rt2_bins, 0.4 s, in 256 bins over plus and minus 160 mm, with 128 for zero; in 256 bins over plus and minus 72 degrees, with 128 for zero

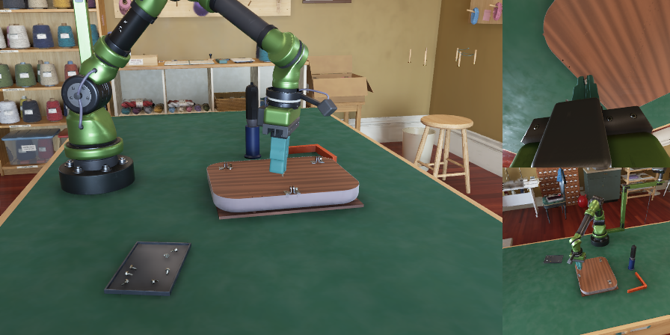R 388 -240 93, -7 4 -100, 47 88 0, 5. Camera 200 -1078 375, 15 94 -32, 99 -16 -1

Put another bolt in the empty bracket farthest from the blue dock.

0 129 126 116 122 115 141 242
